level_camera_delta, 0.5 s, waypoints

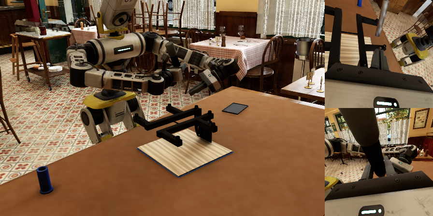R 59 329 1309, 47 -11 88, 87 -13 -48, 29. L 110 460 1350, -86 49 -12, -26 -23 94, 2. Base. Camera 690, -2 37 93, 100 4 0

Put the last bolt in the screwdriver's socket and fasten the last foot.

R495509514502493497471 L487503497501500500498 B500500500
